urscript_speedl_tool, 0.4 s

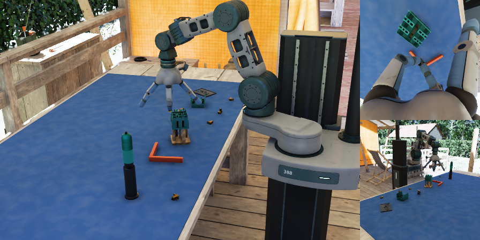R -60 634 1615, 0 100 0, 0 0 -100, 5, tips 0 -11 158, 117 0 144, 0 12 158, -112 0 148. Base. Camera 823, -1 40 92, 100 3 0

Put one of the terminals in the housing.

speedl(in_tool([0.045, -0.071, 0.001, 0.02, 0.01, -0.19]), a=5)
rq_move(255)
set_thumb([0.000, 0.000, 0.000])
set_index([0.000, 0.000, 0.000])
set_middle([0.000, 0.000, 0.000])
set_ring([0.000, 0.000, 0.000])
set_base([0.000, 0.000, 0.000])
